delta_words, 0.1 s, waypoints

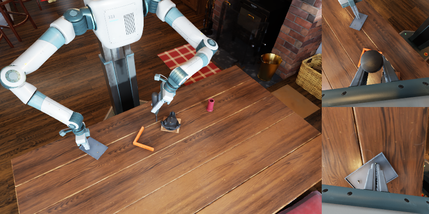R -461 1205 744, -1 100 0, -25 0 97, 2. L -54 972 852, -49 87 0, 0 0 100, 37. Base. Camera 1220, -1 75 66, 100 2 0

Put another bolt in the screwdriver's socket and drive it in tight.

R right 5 up 15 tipright 1 close 2 L right 1 up 2 tipaway 0 close 37 B500500500
